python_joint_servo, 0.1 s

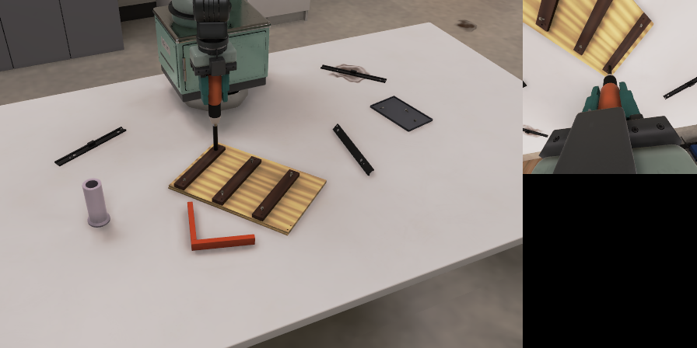R joints 11 23 -4 143 6 15 -14, 283 -103 174, 0 0 -100, -11 -99 0, 35. Camera 1382 -508 884, -70 34 -63, 42 91 2
arm.servo_j([0.193, 0.403, -0.067, 2.491, 0.109, 0.256, -0.253])
arm.gripper.move(0.035)

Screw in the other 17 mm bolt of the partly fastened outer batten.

arm.servo_j([0.196, 0.412, -0.064, 2.494, 0.111, 0.242, -0.254])
arm.gripper.move(0.000)
